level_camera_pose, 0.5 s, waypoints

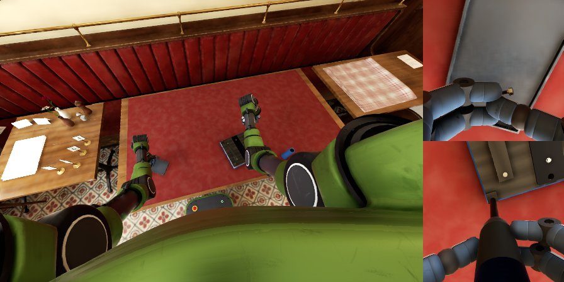R 265 833 562, -1 100 -1, -97 -2 -22, 18, tips 0 -17 126, 12 21 130, -12 15 129. L -409 953 295, 0 100 1, -3 1 -100, 0, tips 0 3 127, 12 -2 129, -12 -1 129. Base. Camera 1738, 0 89 45, 100 0 0
R566708391499600499403498478018t500500500i500500500m500500500 L398738324500600501497501400000t500500500i500500500m500500500 B500500500

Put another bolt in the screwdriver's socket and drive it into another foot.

R566711390498600498403498478003t500516490i500482492m500489494 L398737324500600500497500400000t500495498i500503498m500503498
